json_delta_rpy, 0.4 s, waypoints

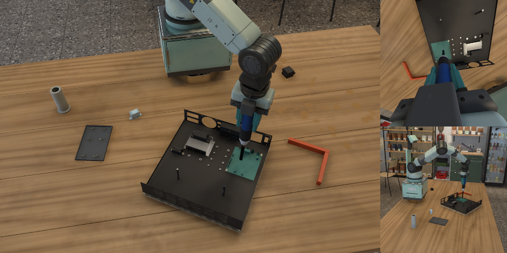R 504 61 223, -1 0 -100, -53 -85 1, 33. Camera 1050 -164 892, -64 8 -76, 15 99 -2

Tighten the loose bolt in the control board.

{"arm": {"position": {"x": -15.4, "y": 72.0, "z": -0.2}, "rotation": {"roll": 0.1, "pitch": 0.0, "yaw": 0.1}, "grip": 0.01}}
